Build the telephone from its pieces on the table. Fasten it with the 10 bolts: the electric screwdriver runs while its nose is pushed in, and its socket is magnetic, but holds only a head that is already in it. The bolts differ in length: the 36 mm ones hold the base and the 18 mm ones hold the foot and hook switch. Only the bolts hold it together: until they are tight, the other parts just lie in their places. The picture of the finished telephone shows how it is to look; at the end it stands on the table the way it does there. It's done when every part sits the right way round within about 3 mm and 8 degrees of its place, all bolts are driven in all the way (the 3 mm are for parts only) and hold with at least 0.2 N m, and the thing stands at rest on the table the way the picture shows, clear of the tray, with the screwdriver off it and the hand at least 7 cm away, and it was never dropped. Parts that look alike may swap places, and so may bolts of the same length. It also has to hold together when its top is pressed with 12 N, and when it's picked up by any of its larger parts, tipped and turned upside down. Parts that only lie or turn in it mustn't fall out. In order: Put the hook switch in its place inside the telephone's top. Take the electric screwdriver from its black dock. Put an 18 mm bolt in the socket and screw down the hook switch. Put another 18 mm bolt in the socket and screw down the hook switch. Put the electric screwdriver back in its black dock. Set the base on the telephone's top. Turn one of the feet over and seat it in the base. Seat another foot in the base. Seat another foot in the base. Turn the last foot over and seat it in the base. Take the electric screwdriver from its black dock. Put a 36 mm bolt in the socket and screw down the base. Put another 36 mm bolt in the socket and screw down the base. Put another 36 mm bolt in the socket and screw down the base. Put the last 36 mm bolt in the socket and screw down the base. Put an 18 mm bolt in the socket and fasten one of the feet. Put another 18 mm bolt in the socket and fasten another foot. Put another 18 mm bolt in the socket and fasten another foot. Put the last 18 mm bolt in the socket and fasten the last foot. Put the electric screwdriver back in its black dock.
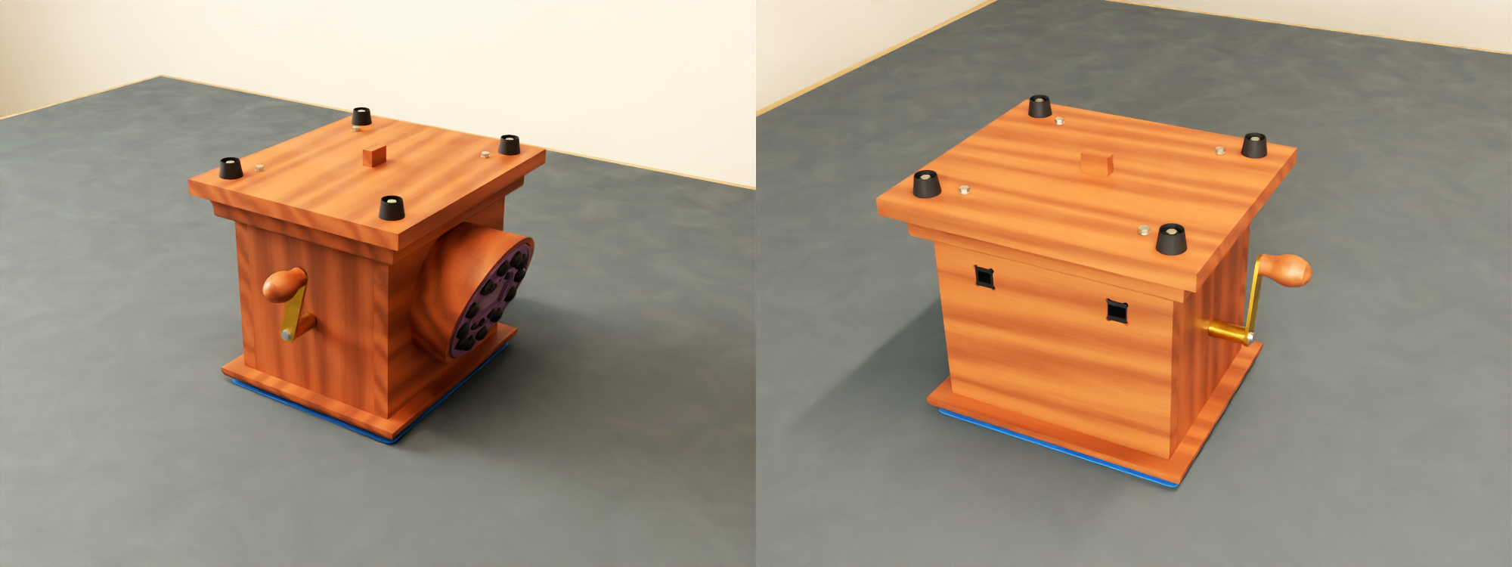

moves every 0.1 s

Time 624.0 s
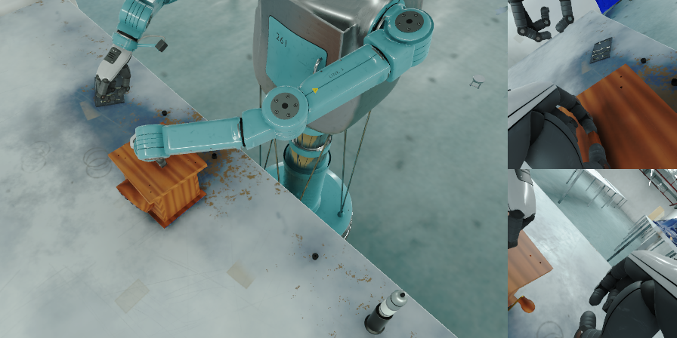C553 R407698456489598485441481421003t518534607i518560608m506543574e434674553 L435716420512599511574498432005t517468607i520440609m506455563e514657405

Li500512493
hold
hold
hold
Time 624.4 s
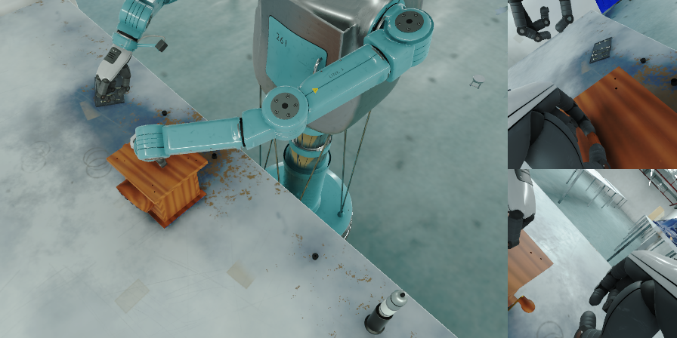C553 R407698456489598485441481421003t518534607i518560608m506543574e434674553 L435716420513599511573498432006t518468607i518440609m506455563e514657405

hold
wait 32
L499498500
hold
L498499501
